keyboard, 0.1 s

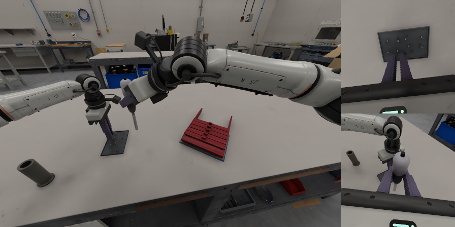R -145 189 344, -69 57 44, 53 0 85, 29. L -298 405 397, -2 100 0, 15 1 -99, 11. Base. Camera 439, 0 57 82, 100 0 0

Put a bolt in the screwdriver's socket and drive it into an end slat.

R> x10 L> f1
